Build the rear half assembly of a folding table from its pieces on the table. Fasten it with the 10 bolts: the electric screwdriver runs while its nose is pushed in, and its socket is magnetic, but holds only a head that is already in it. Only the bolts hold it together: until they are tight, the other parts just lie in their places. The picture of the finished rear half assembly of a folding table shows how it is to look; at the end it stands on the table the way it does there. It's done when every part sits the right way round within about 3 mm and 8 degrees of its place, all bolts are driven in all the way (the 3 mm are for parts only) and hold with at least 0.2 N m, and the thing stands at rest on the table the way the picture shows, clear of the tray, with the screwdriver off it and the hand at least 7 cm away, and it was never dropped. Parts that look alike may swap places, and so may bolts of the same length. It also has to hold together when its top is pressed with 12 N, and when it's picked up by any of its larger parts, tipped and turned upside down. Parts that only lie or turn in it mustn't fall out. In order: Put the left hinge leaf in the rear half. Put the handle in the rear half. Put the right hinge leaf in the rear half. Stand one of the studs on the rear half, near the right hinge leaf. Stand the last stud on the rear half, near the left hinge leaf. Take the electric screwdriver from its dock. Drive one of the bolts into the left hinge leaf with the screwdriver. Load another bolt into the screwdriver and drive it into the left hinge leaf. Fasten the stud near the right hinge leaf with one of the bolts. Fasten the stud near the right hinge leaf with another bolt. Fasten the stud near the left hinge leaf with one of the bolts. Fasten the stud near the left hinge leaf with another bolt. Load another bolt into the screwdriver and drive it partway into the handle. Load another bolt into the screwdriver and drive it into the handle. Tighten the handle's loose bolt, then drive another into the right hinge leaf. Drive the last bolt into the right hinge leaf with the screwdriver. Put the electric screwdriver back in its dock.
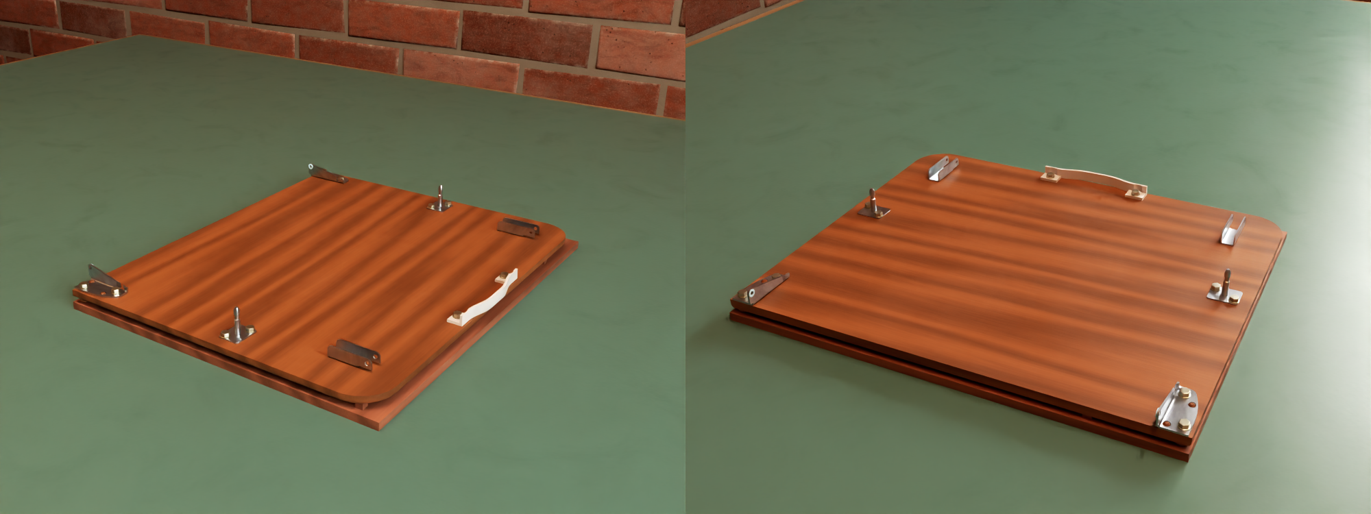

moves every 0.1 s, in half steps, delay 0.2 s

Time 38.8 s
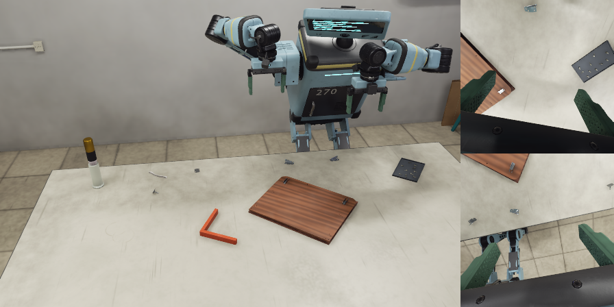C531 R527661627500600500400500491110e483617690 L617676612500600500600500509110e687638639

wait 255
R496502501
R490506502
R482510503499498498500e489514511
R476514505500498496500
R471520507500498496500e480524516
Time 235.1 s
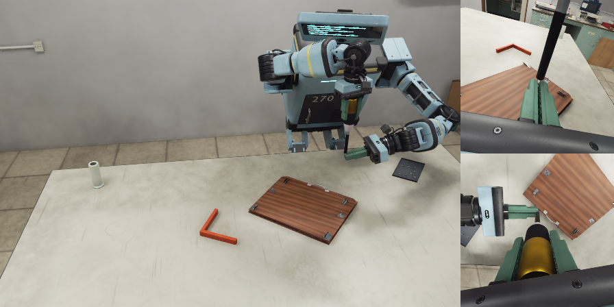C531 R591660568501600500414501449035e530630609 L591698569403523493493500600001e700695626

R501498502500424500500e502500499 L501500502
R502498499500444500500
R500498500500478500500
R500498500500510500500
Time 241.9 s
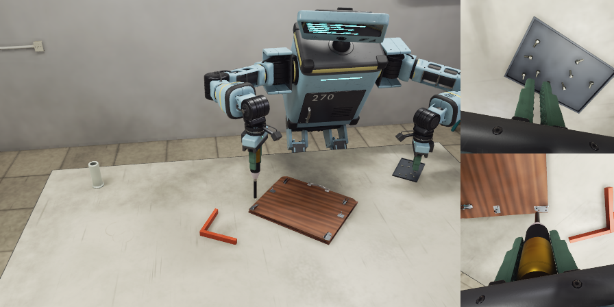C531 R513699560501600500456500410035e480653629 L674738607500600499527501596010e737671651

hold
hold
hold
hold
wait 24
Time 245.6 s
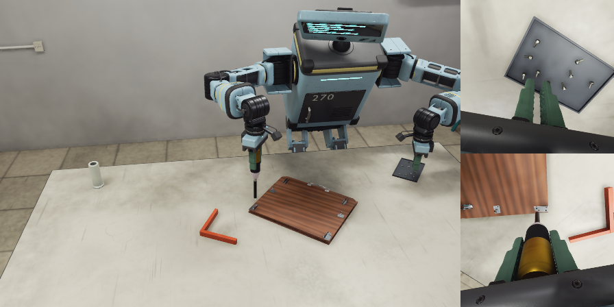C531 R513699560501600500456500410035e480653629 L674739607500600499528501596010e737671651

R505522496 L501524497500506500496
R502516499 L500518500
L501512502
R501498502 L500510500
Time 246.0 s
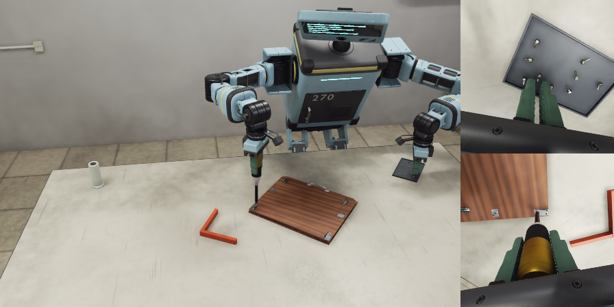C531 R514704559500600500456500410035e481655628 L674744607500600500533500595008e736673651

L500510500
L500506500
L500502500
L500500500500500500493
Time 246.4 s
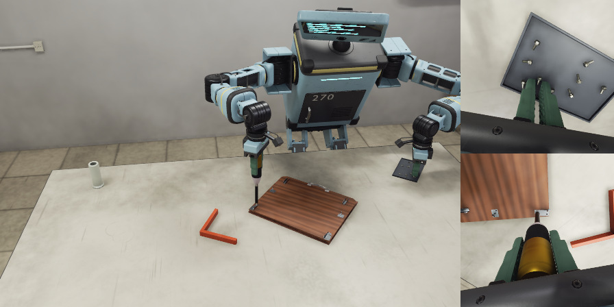C531 R514704559501600500456500410035e481655629 L675745606500600500532500595008e736674650

hold
hold
hold
hold
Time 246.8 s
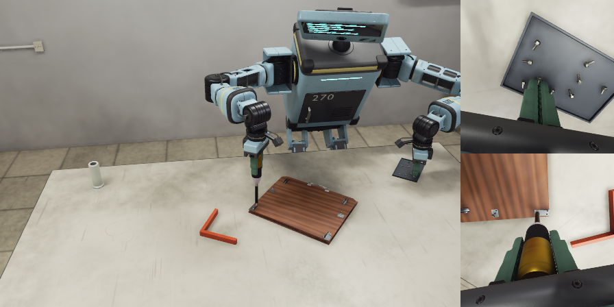C531 R514704559501600500456500410035e481655629 L675745606500600500532500595002e736674650

hold
hold
hold
hold
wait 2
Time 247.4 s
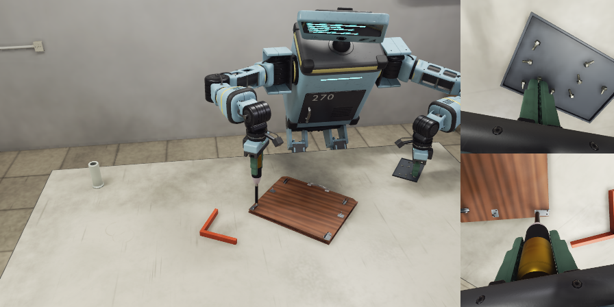C531 R514704559501600500456500410035e481655629 L675745606500600500532500595002e736674650

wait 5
R500500500
R500502500
R501504502
R501504502
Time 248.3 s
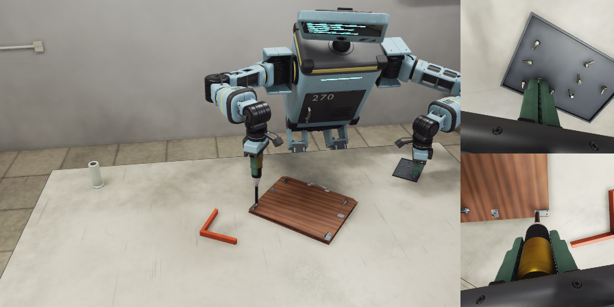C531 R514705559501600500456500410035e481655629 L675745606500600500532500595002e736674650

R501504502
hold
R500502500
R500504500
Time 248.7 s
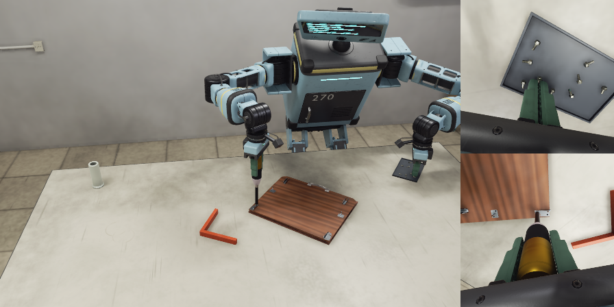C531 R514706559501600500456500410035e480656629 L675745606500600500532500595002e736674650

R501504502
R501502502
R501504502
hold
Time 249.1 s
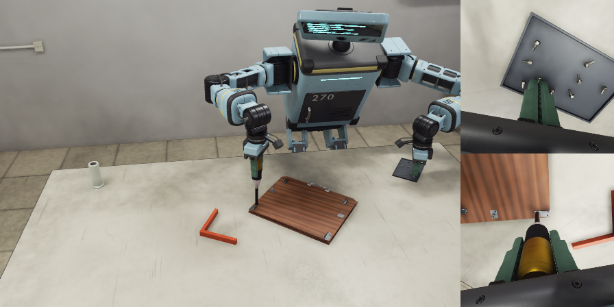C531 R514707559500600499456500410035e480656629 L675745606500600500532500595002e736674650

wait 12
L500498500
L498482501
R500506500 L493462498501500502500
R500510500 L474442488500498511500
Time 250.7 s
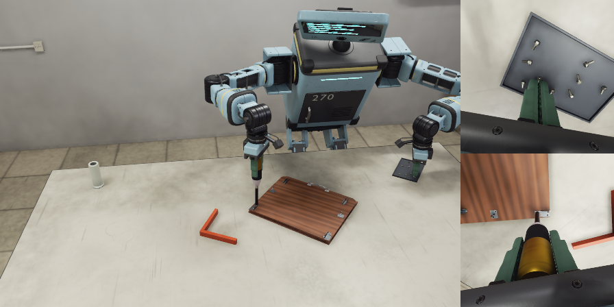C531 R514707560500600499456499410035e480656629 L675745607500600500532500595002e736674650

R500514500 L455432477500494522500
R501514502 L431444466500490532500
L413458456499488541500
L404466456500486545500e480510476
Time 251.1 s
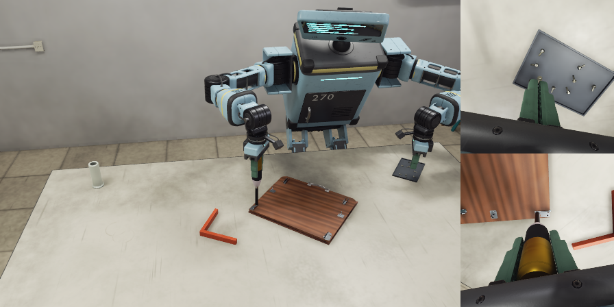C531 R514707560500600499456499410035e480657629 L667732603489599499529504596002e735671648

L401466454501486547500
R500512500 L401466454501488547500
L401466454503488546500
R502510499 L397466454503488546500
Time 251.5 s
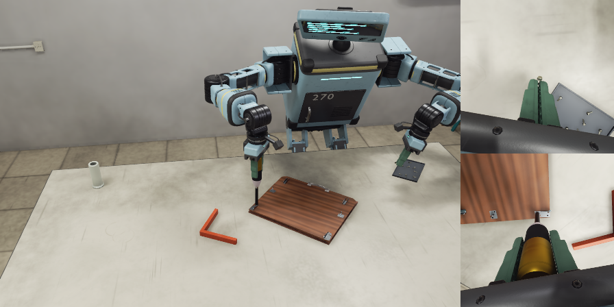C531 R514708560500600499456499410035e480657629 L646724594457590497517511598002e730674642

L393464455505488545500e462530468
R500510500 L394462459505490547500
L397460460505490547500
R500510500499500498500 L398460458507490547500
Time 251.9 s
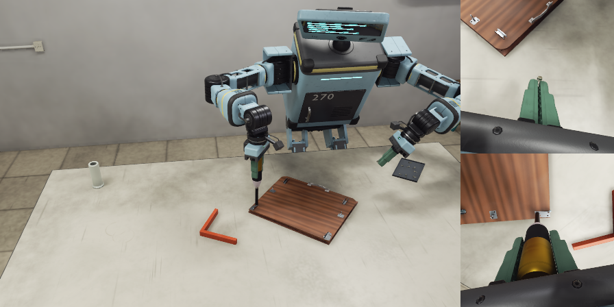C531 R514708559500600499456499410035e480657629 L624716584430571495505511599002e721681635

L402460456507492547500
L411464457506494545500
L423468461507494540500
L439476470506496532500
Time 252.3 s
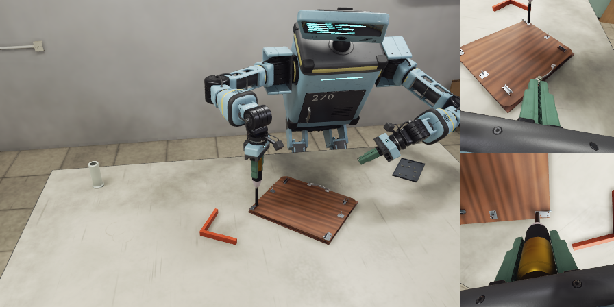C531 R514708560500600499456499410035e480657629 L602707576410543494496505600002e707692629

R502510499 L458482480504498522500
R502512499 L479490489502498510500
hold
hold
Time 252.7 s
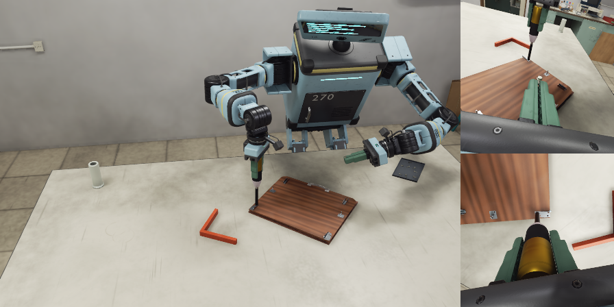C531 R514708560500600499456499410035e480657629 L590702570403523493493500600002e698699628

hold
L499502498
R500510500
hold
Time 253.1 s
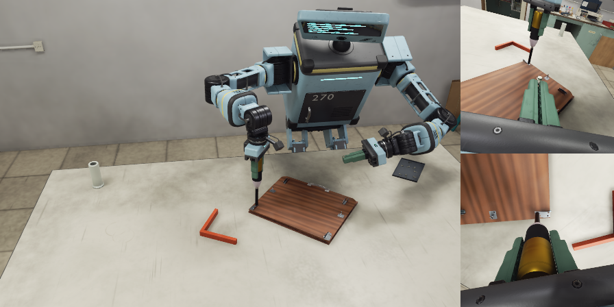C531 R514708560500600499456499410035e480657629 L590702570403524493493500600002e698699628

hold
hold
hold
R499510498
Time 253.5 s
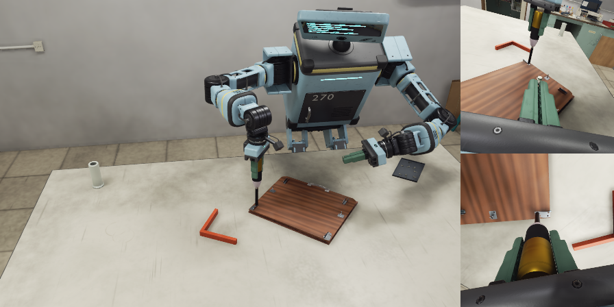C531 R514708560500600499456499410035e480657629 L590702570403524493493500600002e698699628

hold
hold
hold
hold
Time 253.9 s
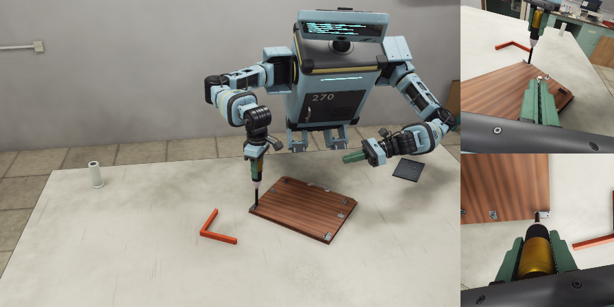C531 R514708560500600499456499410035e480657629 L590702570403524493493500600002e698699628

hold
hold
hold
hold
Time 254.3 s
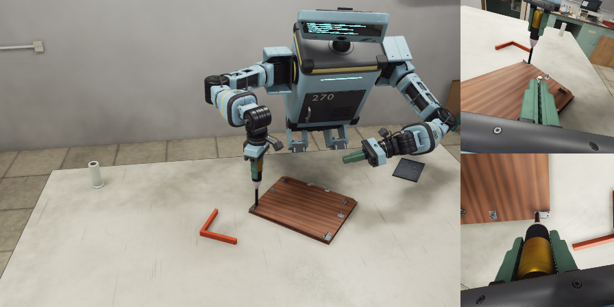C531 R514708559500600499456499410035e480657629 L590702570403524493493500600002e698699628

hold
hold
hold
hold
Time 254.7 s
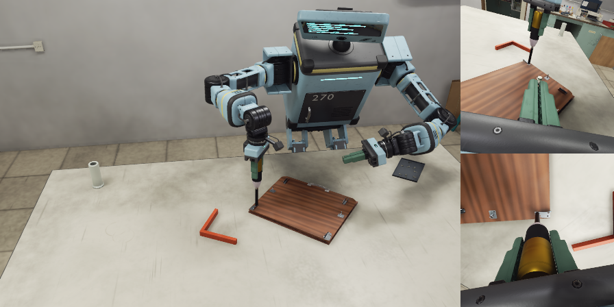C531 R514708559500600499456499410035e480657629 L590702570403524493493500600002e698699628

hold
R502504499499496498500
R502498499499492498500
R502496499499488498500
R502496499499486498500
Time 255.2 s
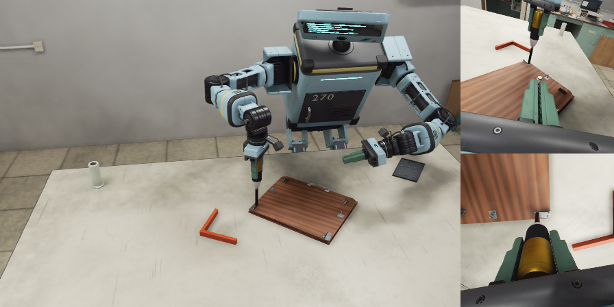C531 R514708560500600499459499409035e480657629 L590702570403524493493500600002e698699628

R502496499499498498500
R502494499499510498500
R502494499499502498500
R502492499499490498500
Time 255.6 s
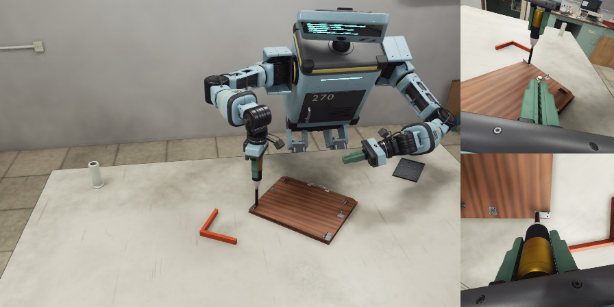C531 R514708559500600499461499408035e480657629 L590702570403524493493500600002e698699628

R502492499499498498500
R502492499499510498500
R500492500
R500492500500498500500
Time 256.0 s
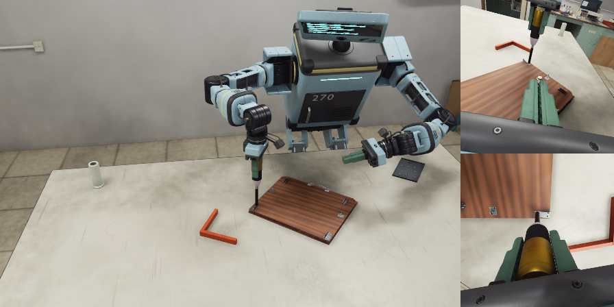C531 R514707559501600499461500408035e480657629 L590702570403524493493500600002e698699628

R498494501
hold
hold
hold
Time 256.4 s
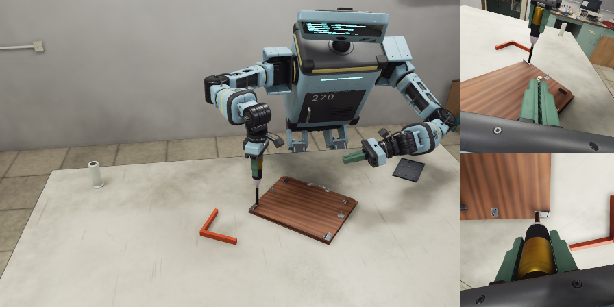C531 R514706559501600499461500408035e480657629 L590702570403524493493500600002e698699628

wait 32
R502488499
R503470501
R511450502500504500500
R525432503500510500500e512468491
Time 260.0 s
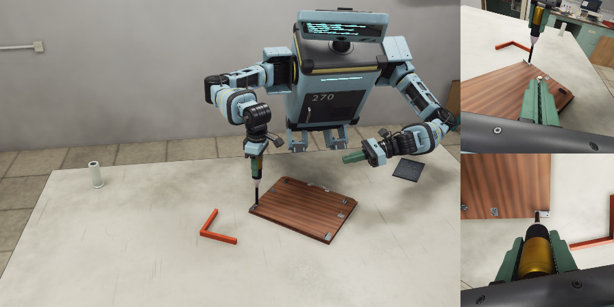C531 R514704559501600499461500408035e480656629 L590702570403524493493500600002e698699628

R545424504500520500500
R569434508500530500500
R586450512500536500500
R592452512500538500500e541470472
